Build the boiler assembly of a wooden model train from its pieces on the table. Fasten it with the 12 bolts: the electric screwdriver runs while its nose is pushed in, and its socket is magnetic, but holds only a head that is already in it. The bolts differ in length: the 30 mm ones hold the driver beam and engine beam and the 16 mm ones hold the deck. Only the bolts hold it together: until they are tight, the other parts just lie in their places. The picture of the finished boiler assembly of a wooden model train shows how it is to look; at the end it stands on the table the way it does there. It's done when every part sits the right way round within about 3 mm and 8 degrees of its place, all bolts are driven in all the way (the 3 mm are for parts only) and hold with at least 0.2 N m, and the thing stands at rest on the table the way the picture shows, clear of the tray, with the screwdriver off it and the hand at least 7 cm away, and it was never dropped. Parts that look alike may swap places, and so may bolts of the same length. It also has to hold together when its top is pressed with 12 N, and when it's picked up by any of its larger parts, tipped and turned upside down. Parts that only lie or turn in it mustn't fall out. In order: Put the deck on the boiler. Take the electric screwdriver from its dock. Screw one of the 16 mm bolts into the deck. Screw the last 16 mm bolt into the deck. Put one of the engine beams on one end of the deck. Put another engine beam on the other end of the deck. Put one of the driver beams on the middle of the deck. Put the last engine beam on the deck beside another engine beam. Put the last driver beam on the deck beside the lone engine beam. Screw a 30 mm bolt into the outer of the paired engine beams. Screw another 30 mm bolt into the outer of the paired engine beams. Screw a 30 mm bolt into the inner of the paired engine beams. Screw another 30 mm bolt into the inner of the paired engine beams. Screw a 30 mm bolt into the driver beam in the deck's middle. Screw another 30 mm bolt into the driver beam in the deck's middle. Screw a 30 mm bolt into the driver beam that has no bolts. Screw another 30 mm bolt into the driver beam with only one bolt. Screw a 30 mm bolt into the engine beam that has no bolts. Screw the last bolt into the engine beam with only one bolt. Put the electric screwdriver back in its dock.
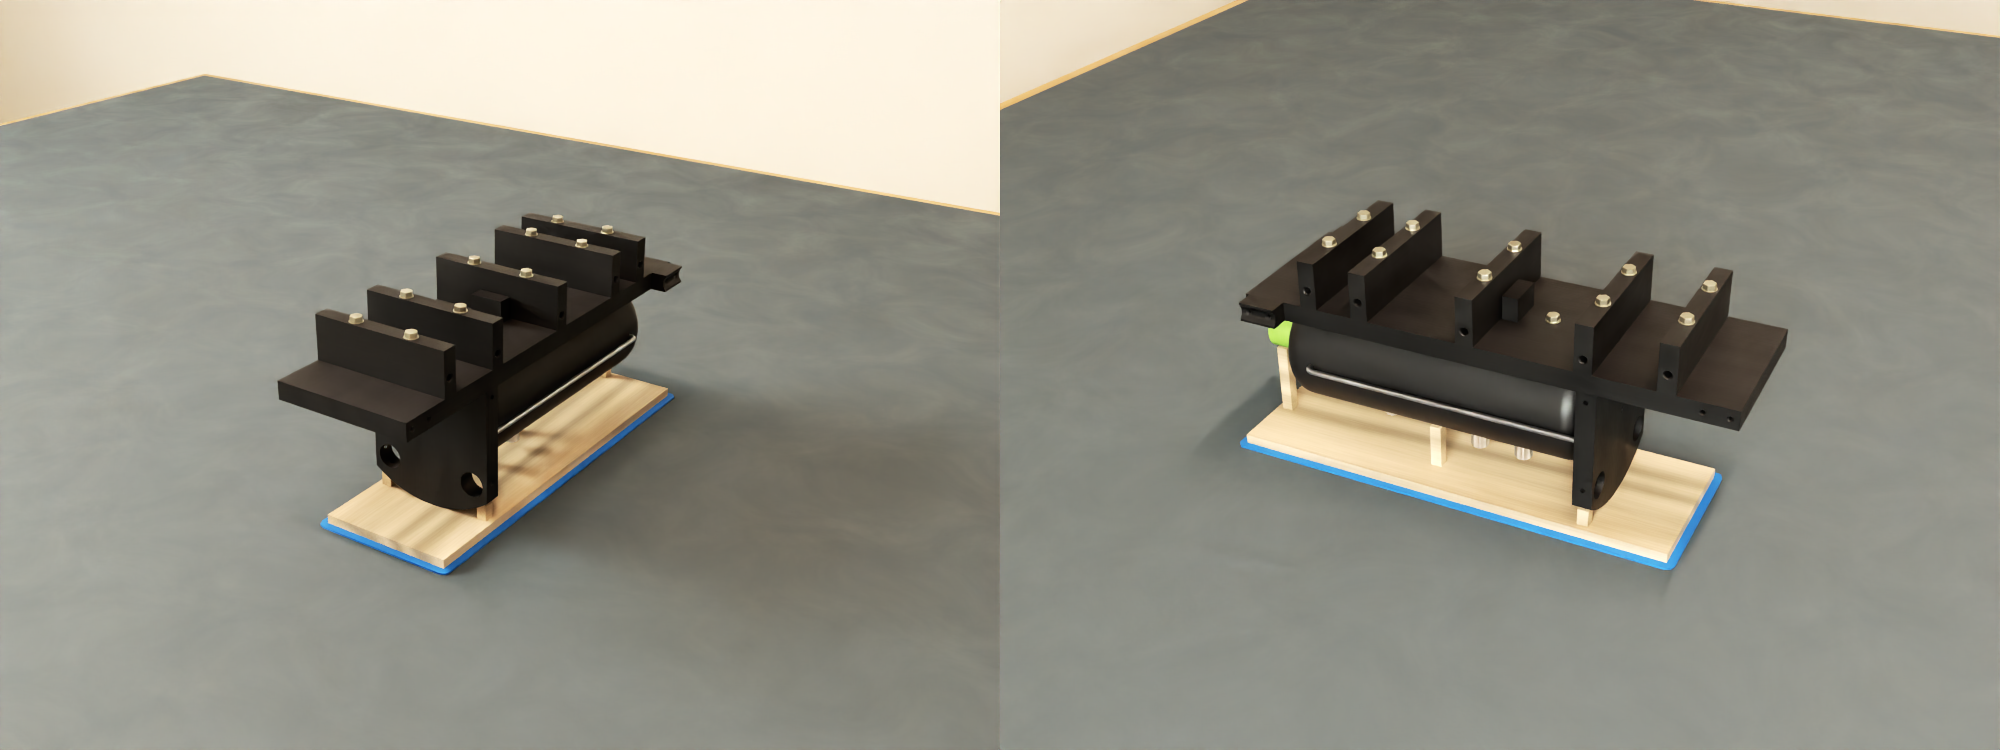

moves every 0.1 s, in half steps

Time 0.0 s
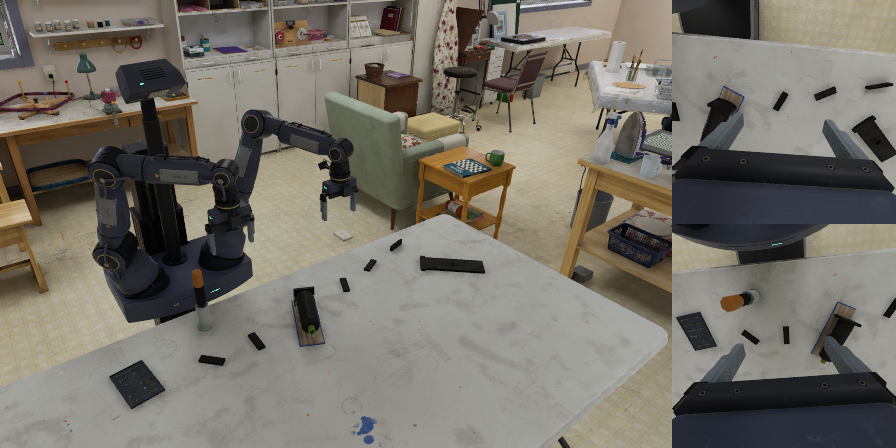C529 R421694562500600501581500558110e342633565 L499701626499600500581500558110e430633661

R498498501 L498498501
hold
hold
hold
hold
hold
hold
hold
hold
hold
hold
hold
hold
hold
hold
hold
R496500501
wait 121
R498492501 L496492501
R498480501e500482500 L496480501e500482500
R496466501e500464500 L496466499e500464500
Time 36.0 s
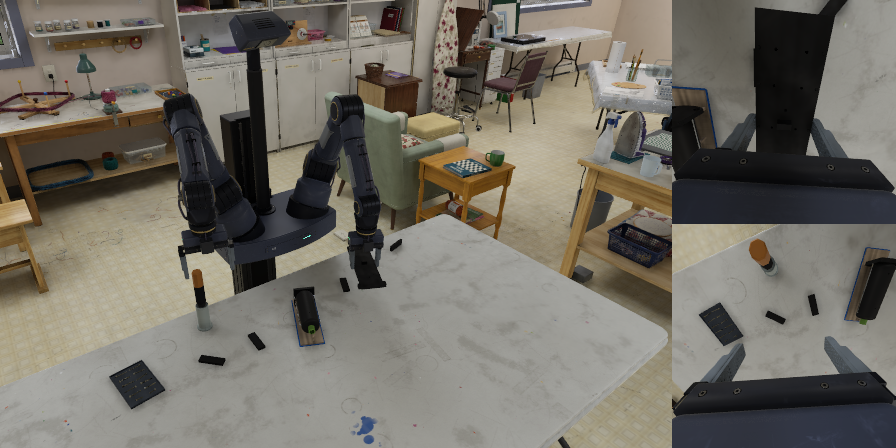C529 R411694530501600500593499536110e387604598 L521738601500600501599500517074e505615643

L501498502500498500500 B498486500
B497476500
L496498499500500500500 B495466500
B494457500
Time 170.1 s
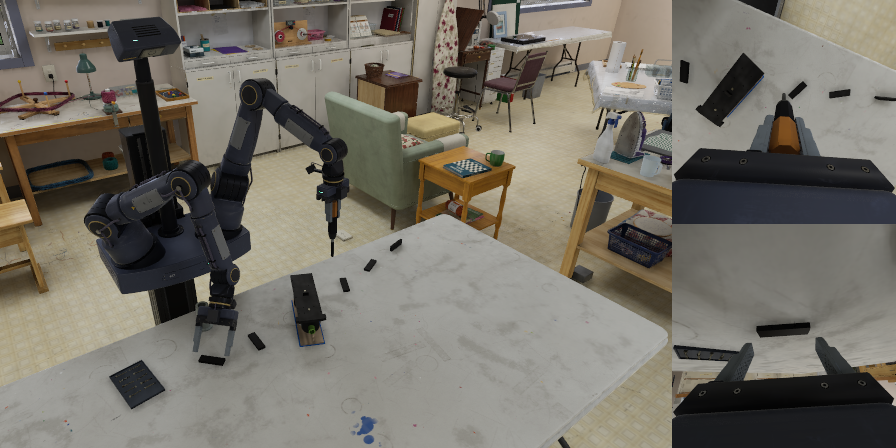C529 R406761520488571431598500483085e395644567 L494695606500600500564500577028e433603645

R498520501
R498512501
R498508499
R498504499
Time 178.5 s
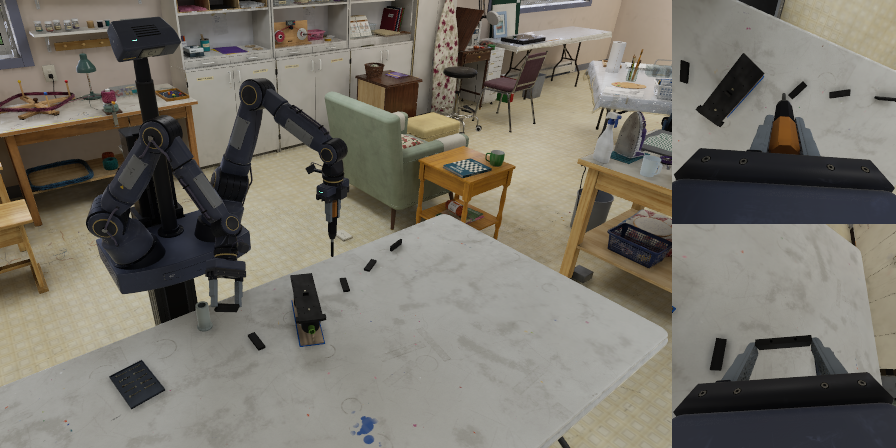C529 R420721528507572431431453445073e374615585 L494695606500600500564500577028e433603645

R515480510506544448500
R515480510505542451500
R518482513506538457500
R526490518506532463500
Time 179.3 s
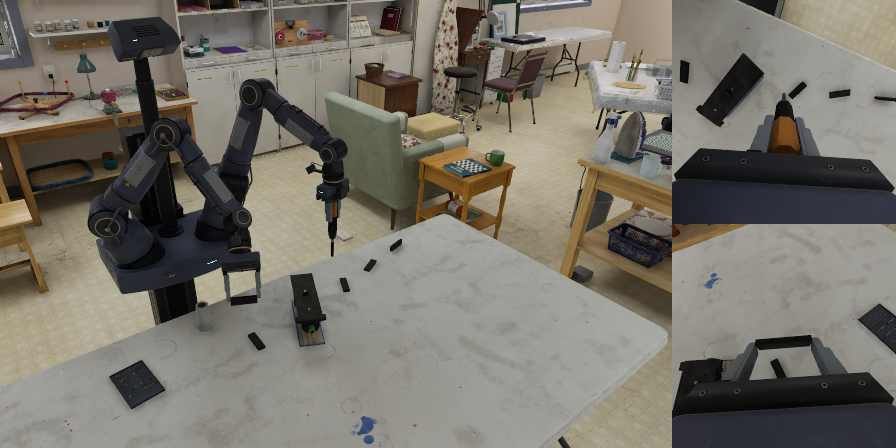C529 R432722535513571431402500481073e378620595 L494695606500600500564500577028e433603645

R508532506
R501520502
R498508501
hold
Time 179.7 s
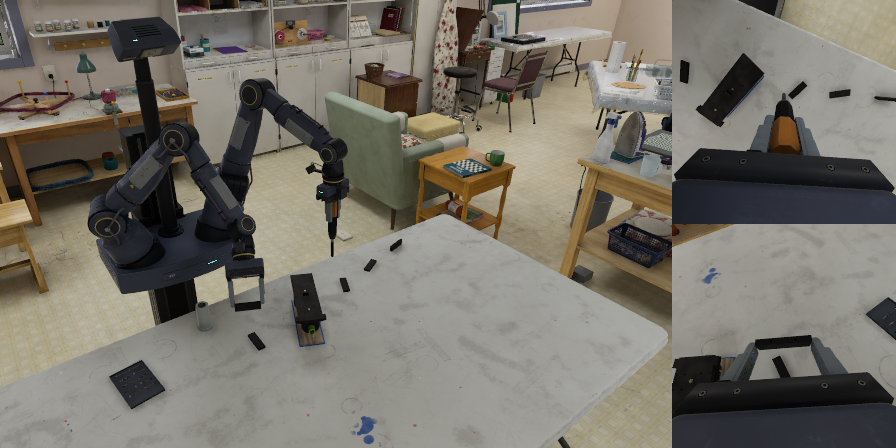C529 R433727536513571431402500481073e382623597 L494695606500600500564500577028e433603645

hold
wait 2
B499501500
B497508500
B493519500
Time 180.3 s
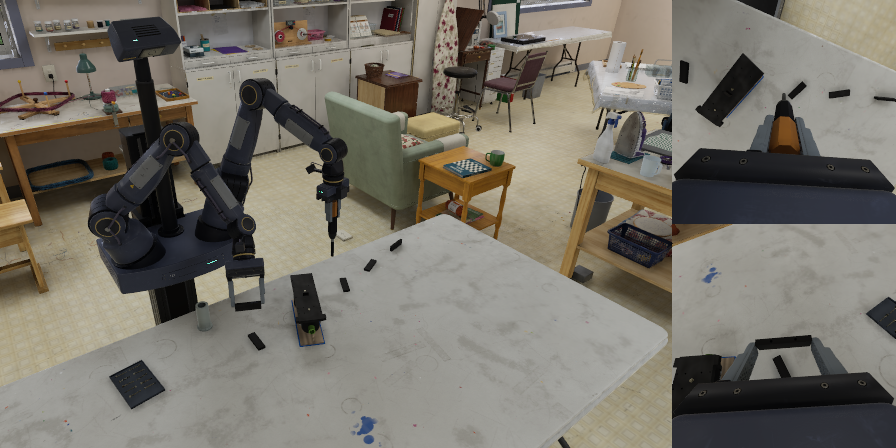C529 R433727536513571431402500481073e383623598 L494694607500600500564500577028e434603646

B488530500
B483540500
B480548499
B478554499
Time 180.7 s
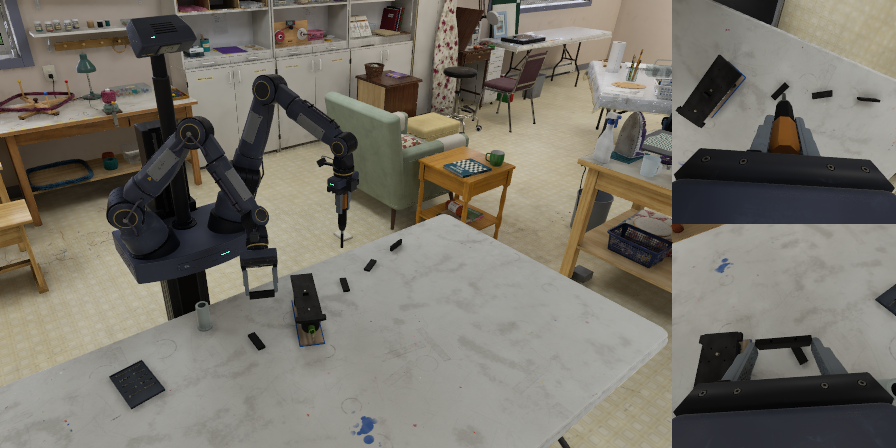C529 R443727552513571431402500481073e392623614 L504694623500600500564500577028e444603662

B477557500
B476559500
B477556500
B479551500
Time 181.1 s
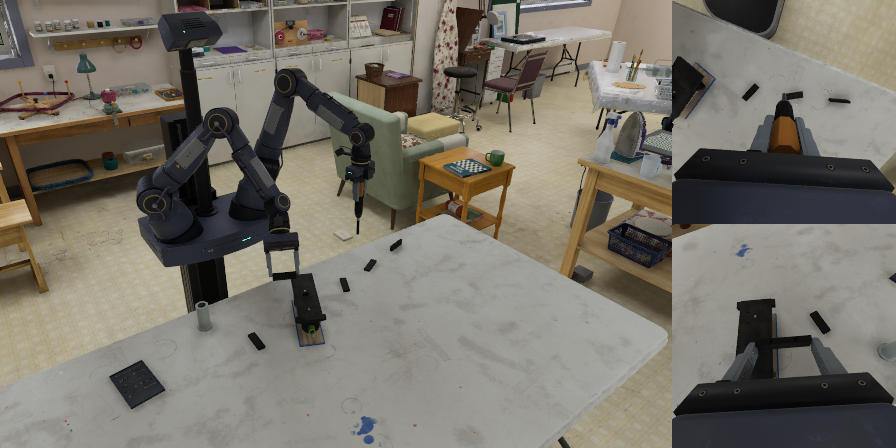C529 R458727576513571431402500481073e406623637 L519695646500600500564500577028e458603684

B482546500
B485538500
B489528500
B494515500
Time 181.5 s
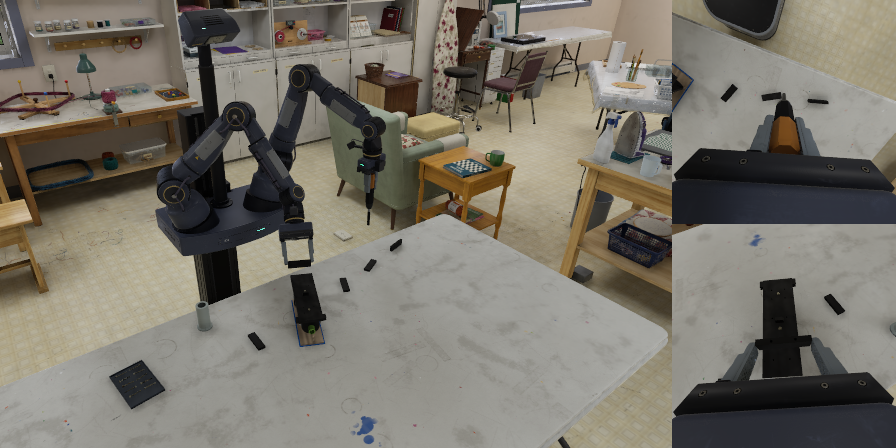C529 R468727591513571431402500481073e416623652 L529695662500600500564500577028e468603700

R495500497502500499500 L493496496502500499500
L495496497
hold
hold
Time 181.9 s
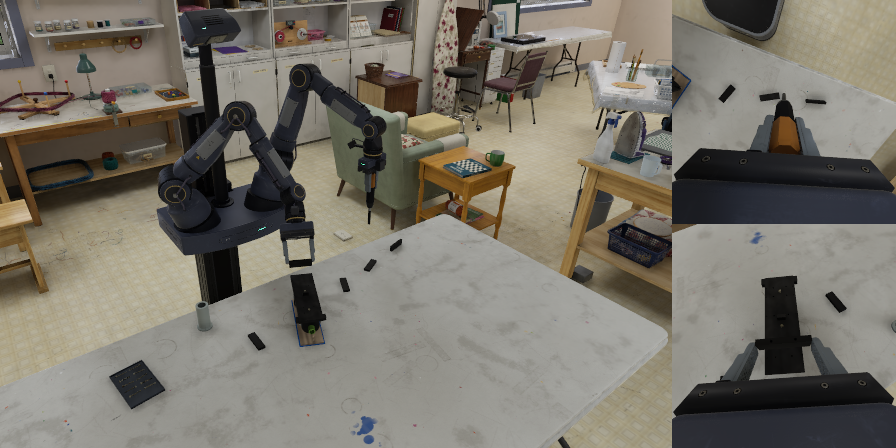C529 R468727592513572431402500481073e417623652 L529695662500600501564499577028e468603700

hold
R496498501
hold
hold
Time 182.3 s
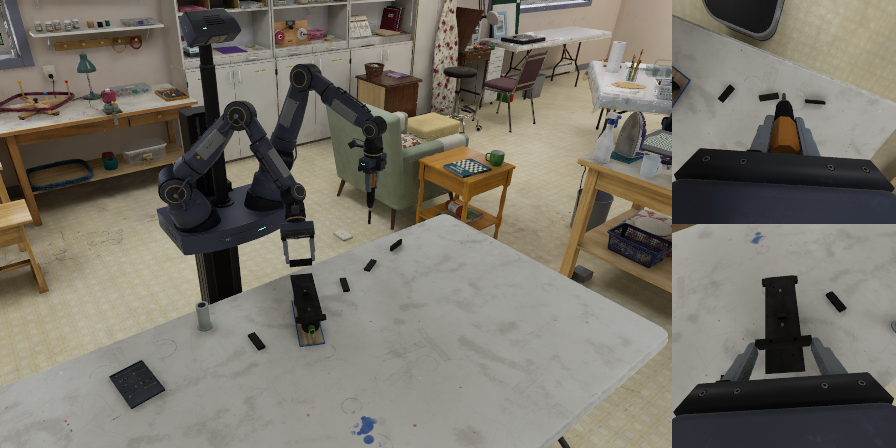C529 R468727592513571431402500481073e417623653 L529695662500600501564500577028e468603700

hold
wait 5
R498502501
R498504501
R498510501
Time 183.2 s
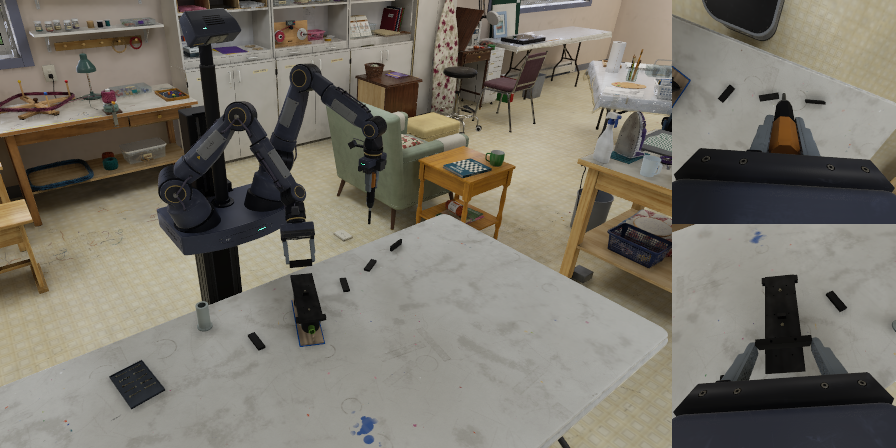C529 R468728592513571431402500481073e417624653 L529695662500600501564499577028e468603700

R499518502
R499526502
R499532502
R498534501
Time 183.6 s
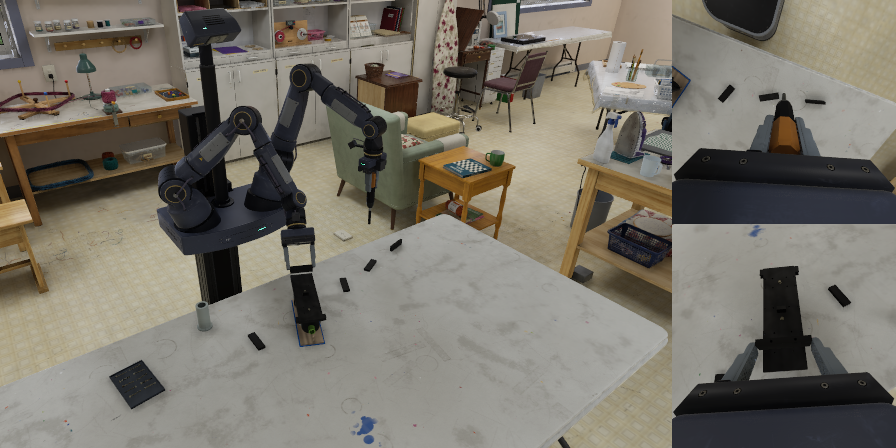C529 R468735592513571431402500481073e421628654 L529695662500600501564499577028e468603700

R498532499
R498526501
R498518501
R498510501
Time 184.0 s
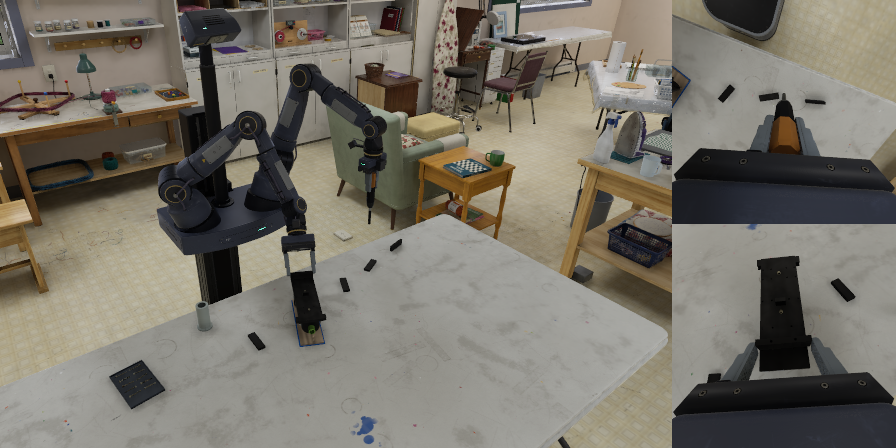C529 R468740592513571431402500481073e424632656 L529695662500600501564499577028e468603700

R498504501
hold
R496500501
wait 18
R499498502
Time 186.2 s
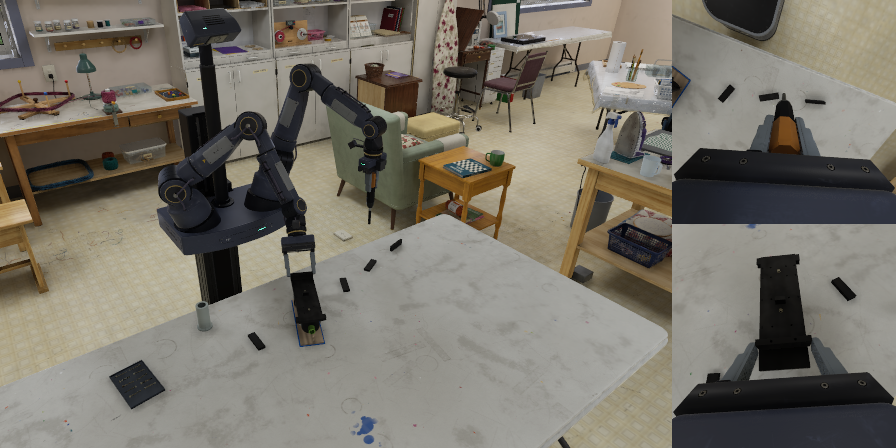C529 R468741592513571431402500481073e425633656 L529695662500600501564499577028e468603700

hold
R501500502
R499500502
hold
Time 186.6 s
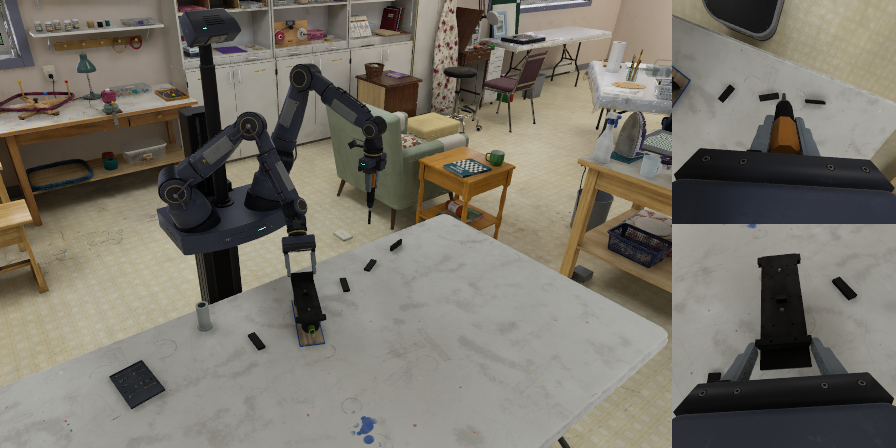C529 R469741593513571431402500481073e425633656 L529695662500600501564499577028e468603700

R498500501
hold
R498502501
R498502499
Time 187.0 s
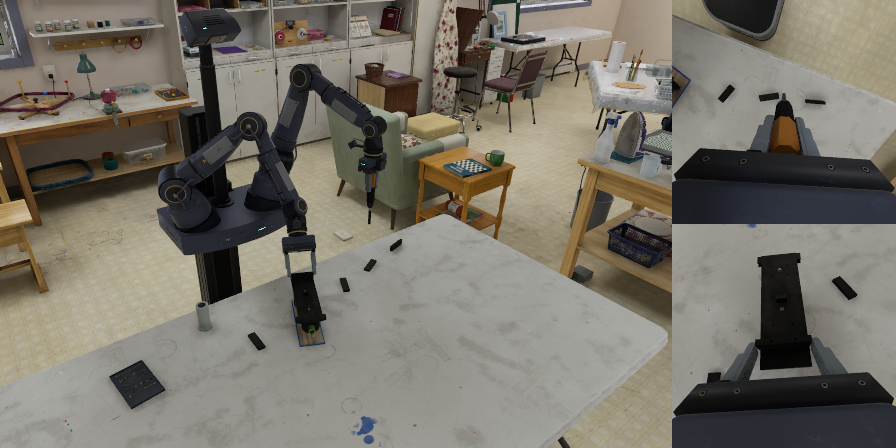C529 R469741593513571431402500481073e425634656 L529695662500600501564499577028e468603700

hold
R498500501
R499500502
hold
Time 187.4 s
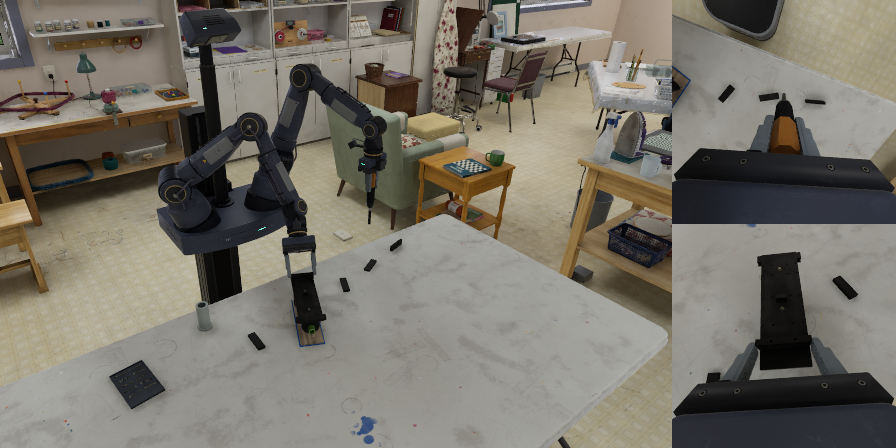C529 R469742593513571431402500481073e425634656 L529695662500600501564499577028e468603700

R496500501
hold
R496500499
R498498499
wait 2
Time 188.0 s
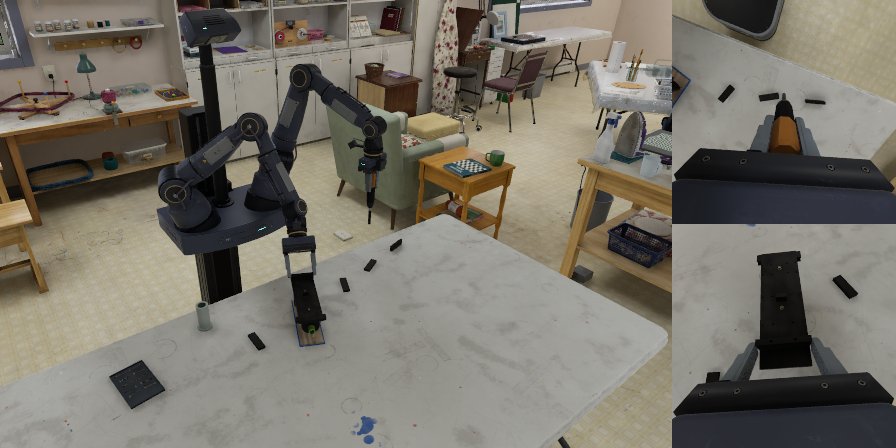C529 R469742593513571431402500481073e425634656 L529695662500600501564499577028e468603700

hold
hold
hold
R498500499
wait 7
R498498499499500498514
R498498499499500498513
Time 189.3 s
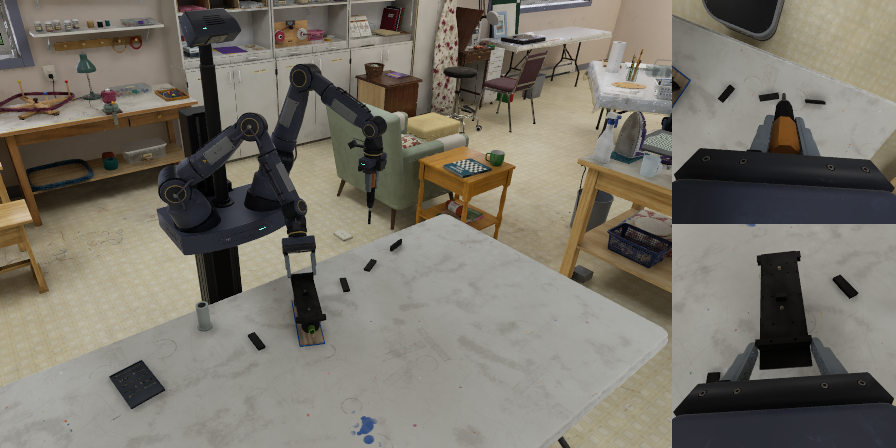C529 R469742593513571431402501481073e425634656 L529695662500600501564499577028e468603700

hold
hold
hold
hold
hold
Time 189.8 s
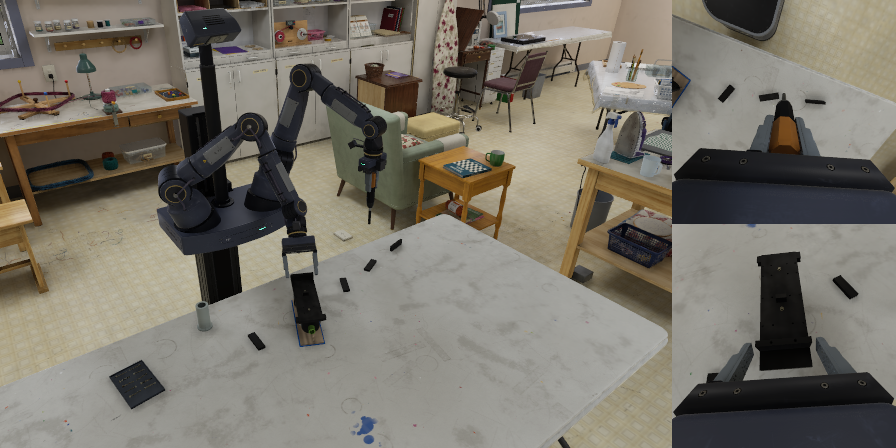C529 R469742593513571431402501481086e425634657 L529695662500600501564499577028e468603700

R495494505
R495488512
R495480518
R494476523
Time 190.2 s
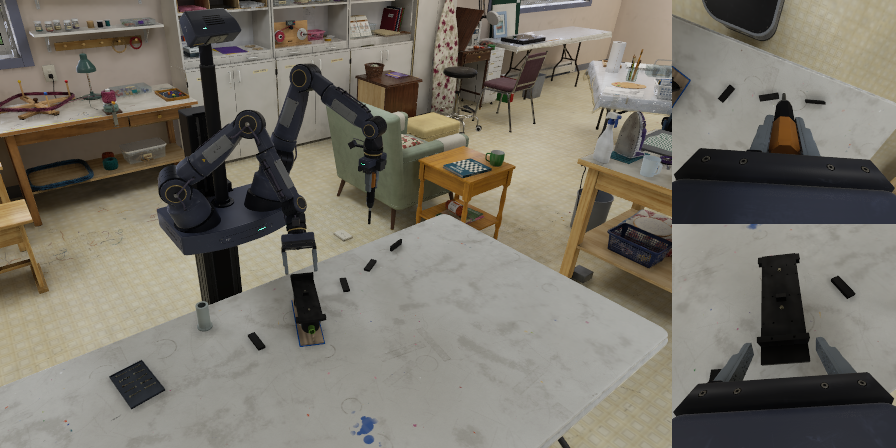C529 R468739595514571431402501481086e424632657 L529695662500600501564499577028e468603700

R494478523
R494484516
R496490509
R497496503
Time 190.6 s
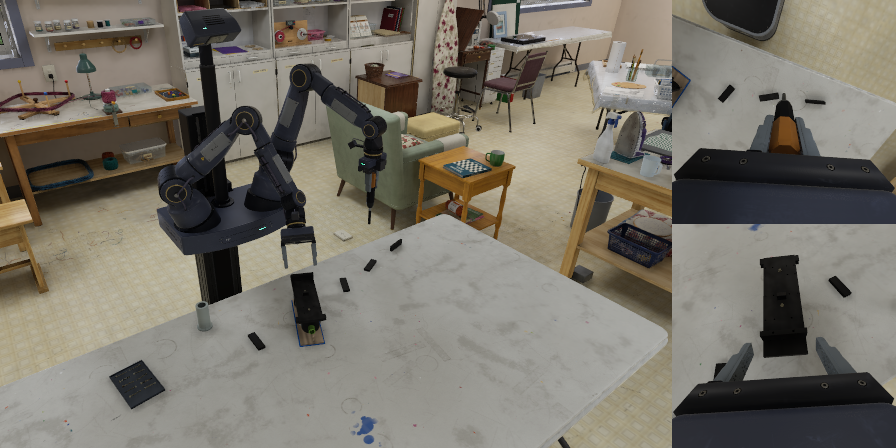C529 R468736598514571431402501481086e421629658 L529695662500600501564500577028e468603700

hold
hold
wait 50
R496490499499496504500
R495480495498490509500
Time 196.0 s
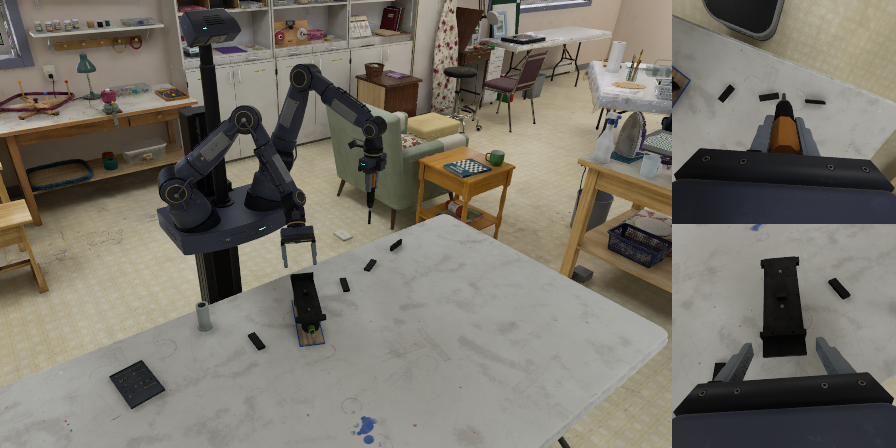C529 R467735598513571431402498479086e421628658 L529695662500600501564500577028e468603700

R490470488497484518500
R486460481495476526500
R479456471495466535500
R472458460495460541500e468464453
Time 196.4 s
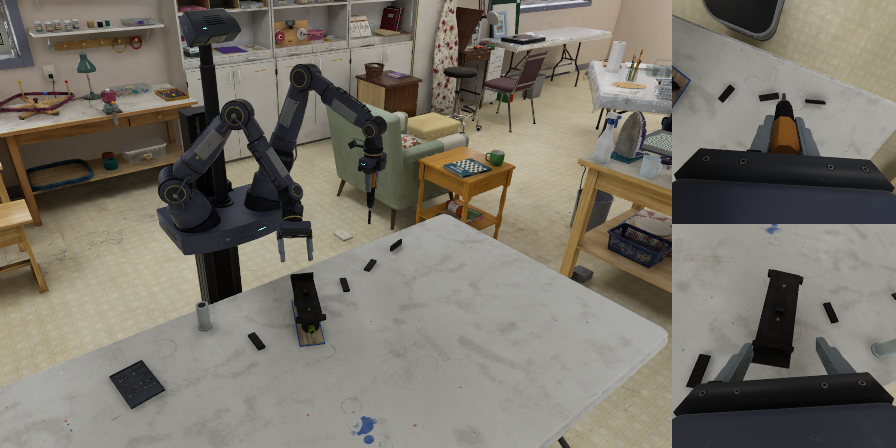C529 R464727593512572431412476459086e415621650 L529695662500600501564500577028e468603700

R467466451494456545500
R462476446493454548500
R459486445493454548500
R457494444495454547500
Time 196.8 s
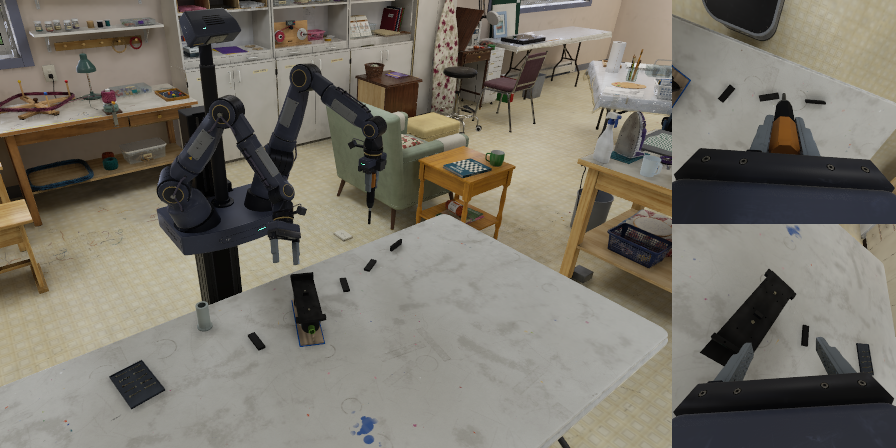C529 R456722581510572432445447435086e409616639 L529695662500600501564500577028e468603700

R458498439495454547500
R459504435495452547500
R460508432495452547500
R458514433495452547500
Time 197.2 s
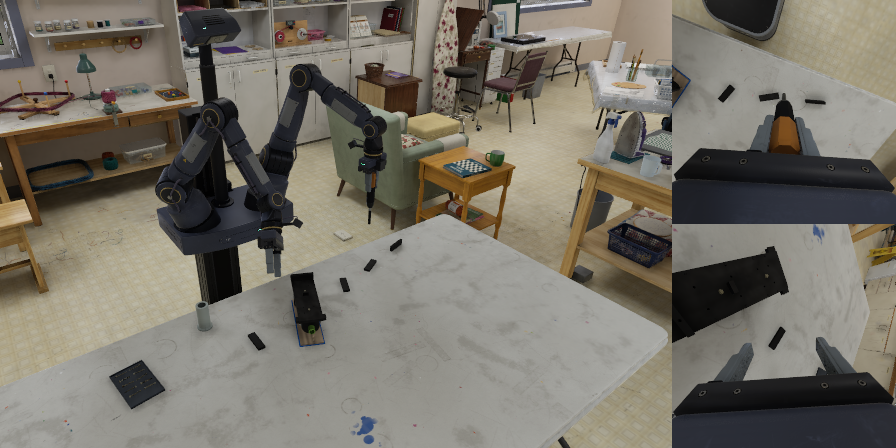C529 R448724566508573432493433427086e406615627 L529695662500600501564500577028e468603700

R457518435495454547500e500510463
R456522433495454547500
R459526437496454545500
R460530439497452547500
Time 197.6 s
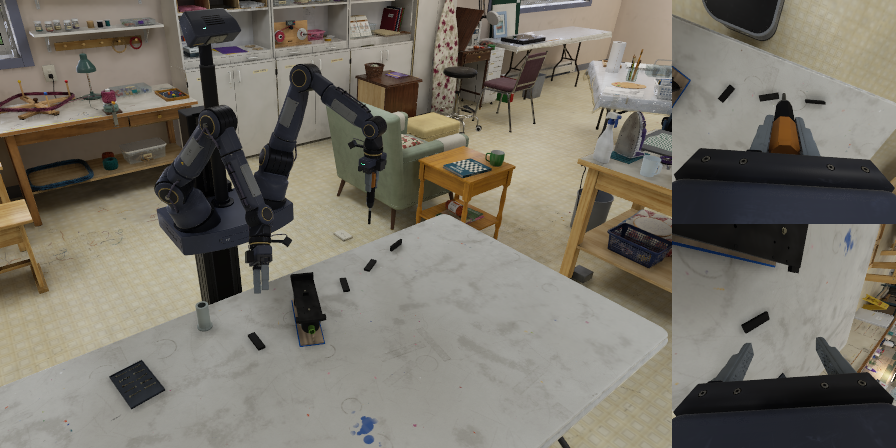C529 R439729552506573432543437436086e406618619 L529695662500600501564500577028e468603700

R458534441497452549500
R458538441499452546500
R460544439499450546500
R461550443499452546500
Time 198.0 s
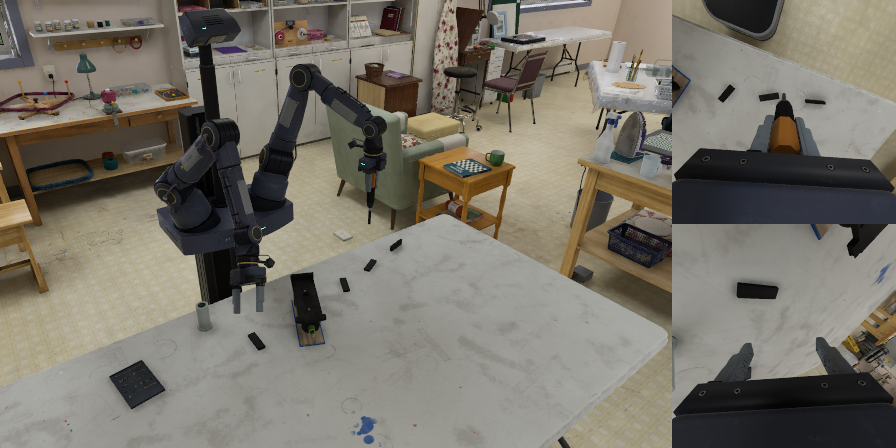C529 R431739538505574433583459461086e409625610 L529695662500600501564499577028e468603701

R465554452498454544500
R469558457498454544500
R475562463497458540500
R480562472499466534500
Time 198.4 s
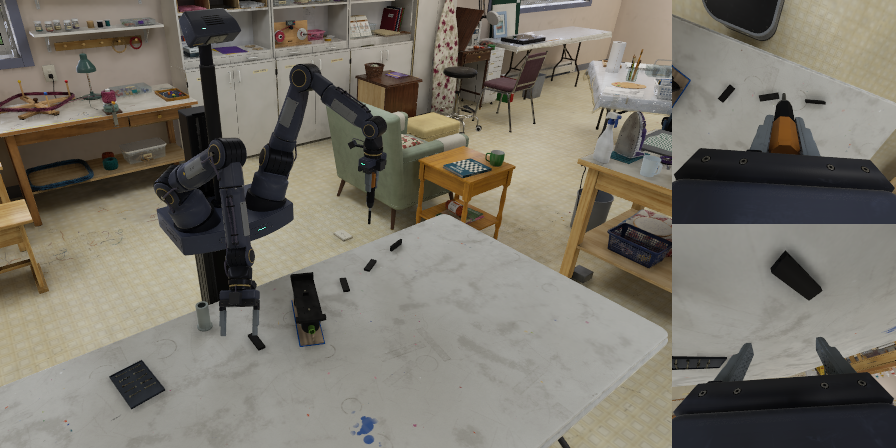C529 R425752529502574433599489492086e414636601 L529695662500600501564499577028e468603701

R487550483499474525500
R491534492499482517500
R498518499
R498506501501498502500
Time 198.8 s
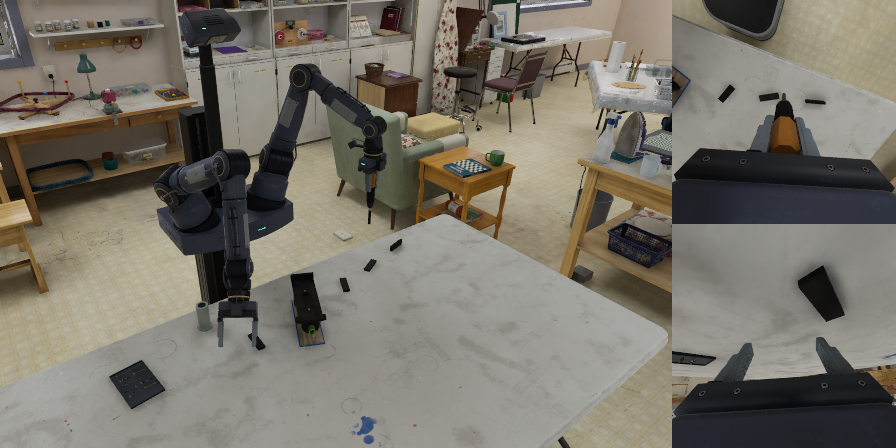C529 R424759527502574433600500503086e417644598 L529695662500600501564499577028e468603701

hold
hold
hold
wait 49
R499494502502494501500
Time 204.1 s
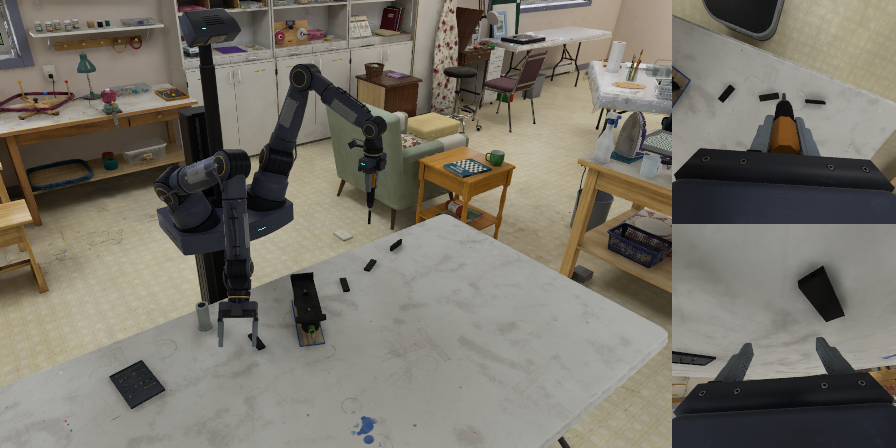C529 R424759527502575433600501504086e418644598 L529695662500600501564499577028e468603701

R501490504507486502500
R501488504512474507500
R504486505515462510500
R509486510520450511500
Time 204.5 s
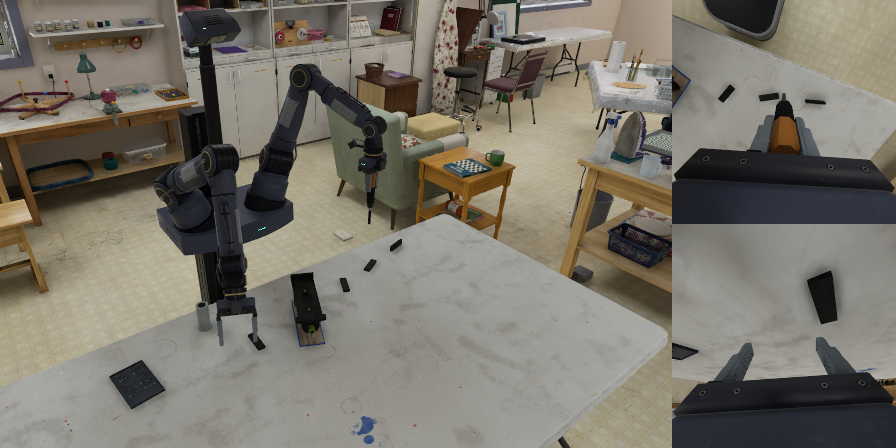C529 R426756528512581443596505527086e410639594 L529695662500600501564500577028e468603701

R510486512522444510500
R512490513519440509500
R513492515519436507500
R513494517515438502500
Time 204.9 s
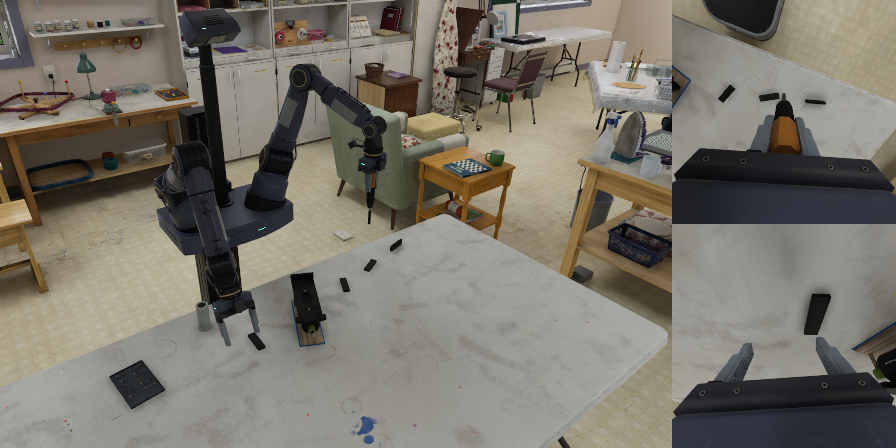C529 R429755531528589465573504568086e393633584 L529695662500600501564500577028e468603701

R513494517514436498500
R513494515512438497500
R511496516510438493500
R511498518509438489500
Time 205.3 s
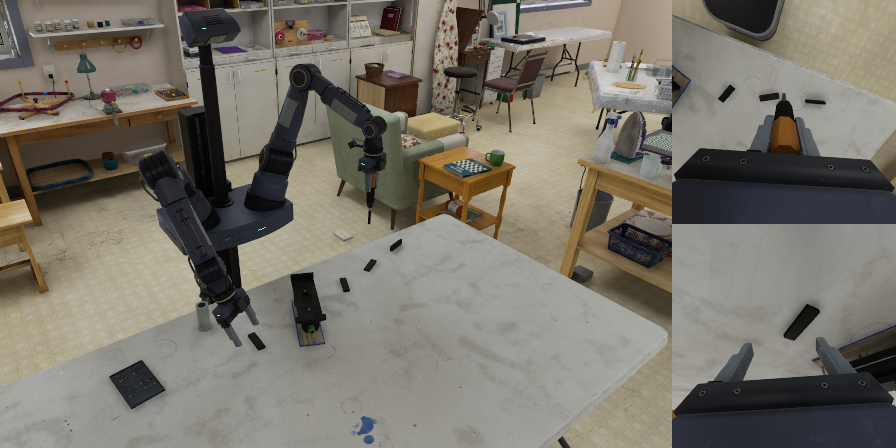C529 R431754535542590490533496594086e372638573 L529695662500600501564499577028e468603701

R511500516506438486500e433554461
R513504515505436482500
R513506517504438478500
R509508516501440475500
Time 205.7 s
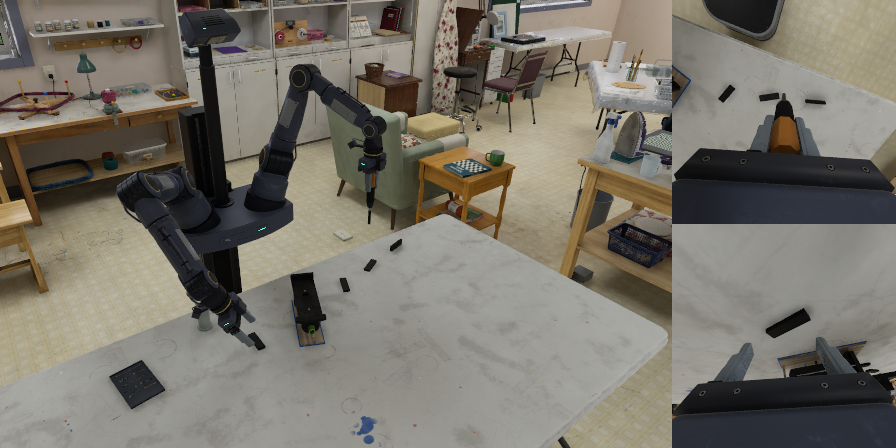C529 R434755538553583516485491598086e359651565 L529695662500600501564499577028e468604701

R509510516501442473500
R508516514501448473500
R505520511500458477500
R503524510499470482500
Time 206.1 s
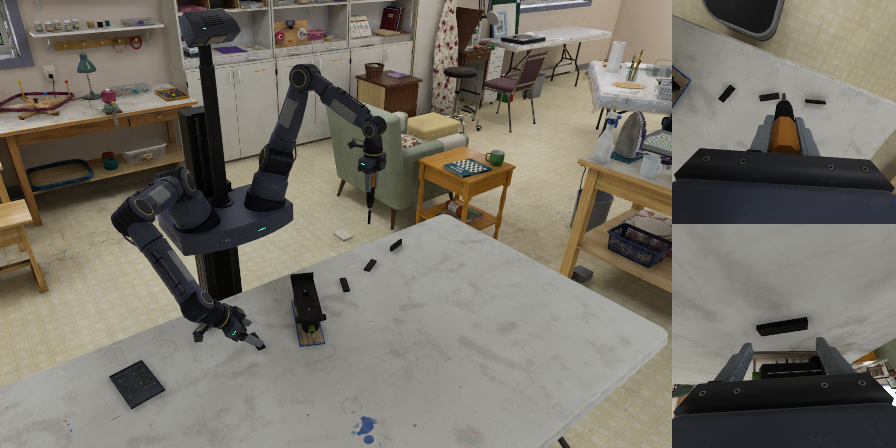C529 R436759540558573536449498586086e353668560 L529695662500600501564499577028e468604701

R504524505501482487500
R503522503500490494500
R501518502
R498512501
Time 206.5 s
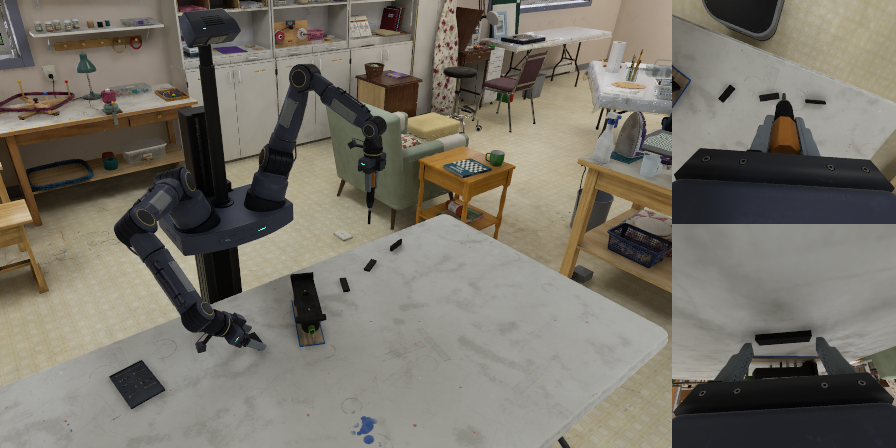C529 R436764541559570540444500583086e354675559 L529695662500600501564499577028e468604701

R498508501
R499504502
hold
R498498501
R498498501
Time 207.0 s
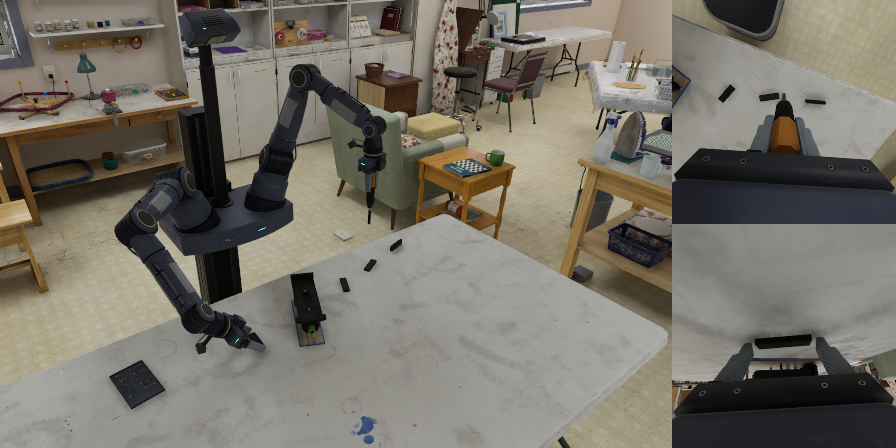C529 R436765541558571540444500583086e354676559 L529695662500600501564499577028e468604701

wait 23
R498500501
hold
R498502501
hold
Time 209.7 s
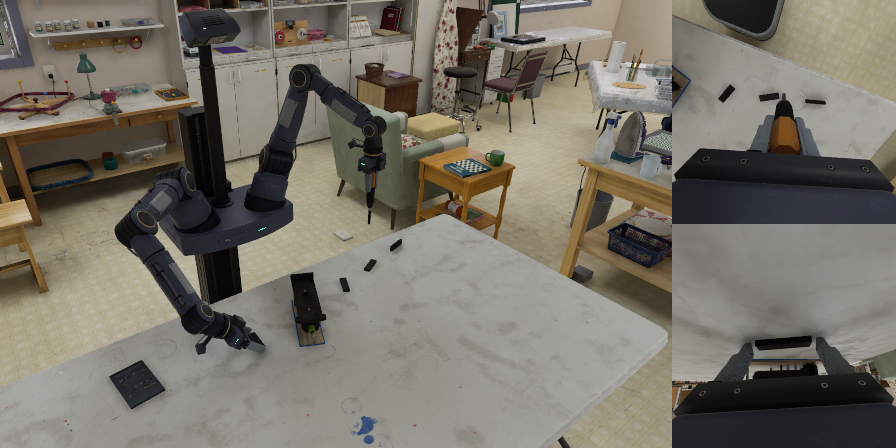C529 R436765541558571540444500583086e354677559 L529695662500600501564499577028e468604701

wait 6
R499498502500500500473
hold
hold
hold
hold
hold
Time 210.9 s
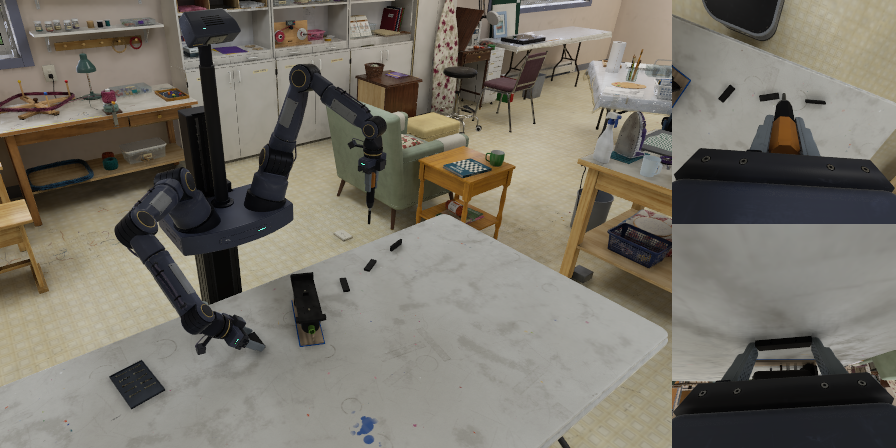C529 R436765541558571540444500583074e354677559 L529695662500600501564499577028e468604701

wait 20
R498496501
R498492501
R500478500498500499500
R501460502494498500500
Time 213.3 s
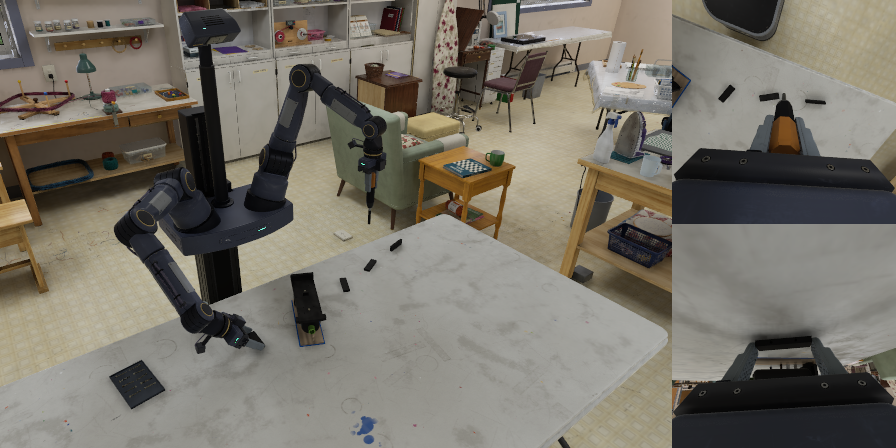C529 R436763541559571540444500583073e354675559 L529695662500600501564499577028e468604701

R505442503485496500500
R516428504475494499500
R524418506463490500500
R533416507453484503500
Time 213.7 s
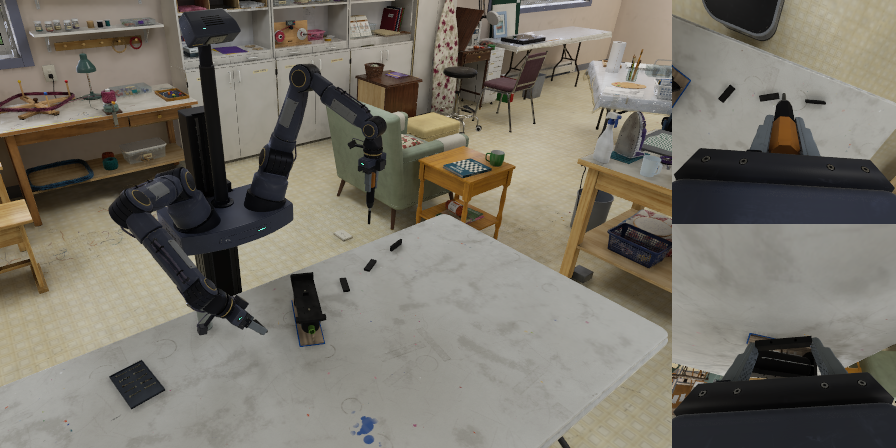C529 R439749541557577528440516578073e353659562 L529695662500600501564499577028e468604701

R542418509447482505500
R547424512443480506500
R552432514441478511500
R554444514442478514500
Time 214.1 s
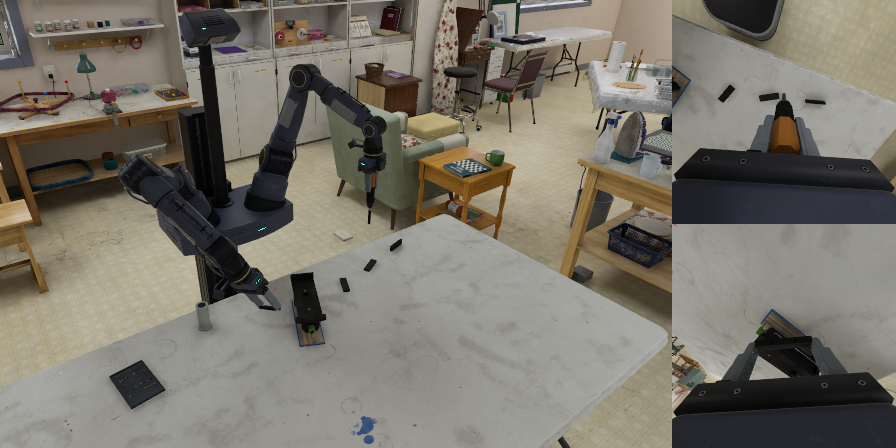C529 R449733543550586502428541556073e362637572 L529695662500600501564499577028e468604701

R558450515443478518500
R554458514446478522500
R554464516447476525500
R552474514448476529500
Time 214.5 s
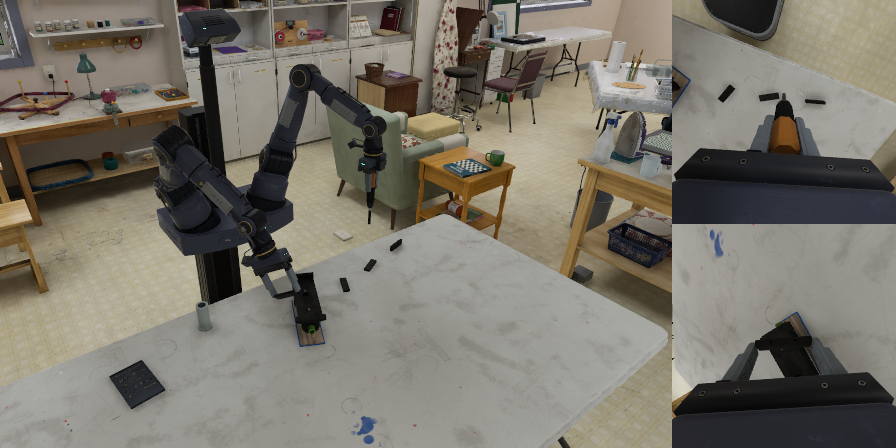C529 R462723547539588473413545522073e383623589 L529695662500600501564499577028e468604701

R547486512449478531500e618484600
R548498514450478535500
R543512511452480536500
R534532509457482537500
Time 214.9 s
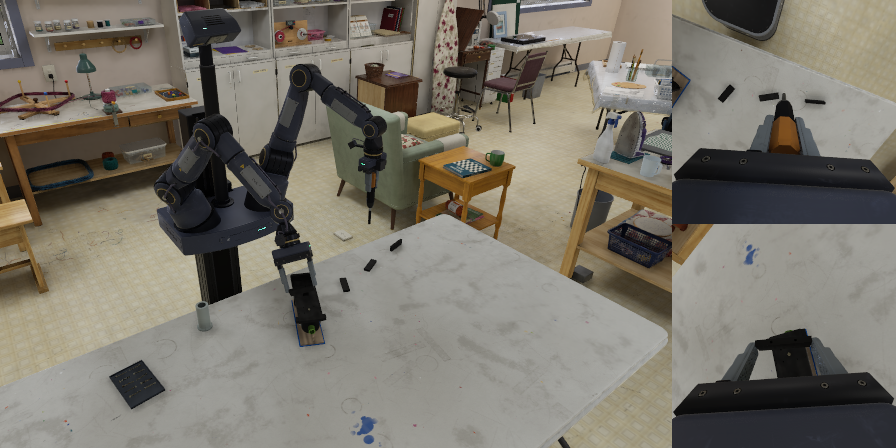C529 R472723549524581447403524493073e407623609 L529695662500600501564499577028e468603701

R525548507464486535500
R515558502474490526500
R508558500482494518500
R500548500492498509500
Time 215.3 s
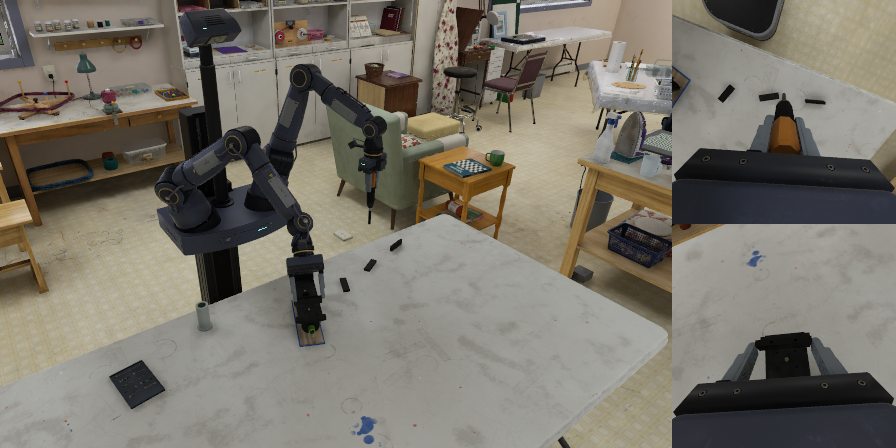C529 R477734550513572432402501482073e424636620 L529695662500600501564499577028e468603701

R497536503497498503500
R496524501
R497514503
R498506501
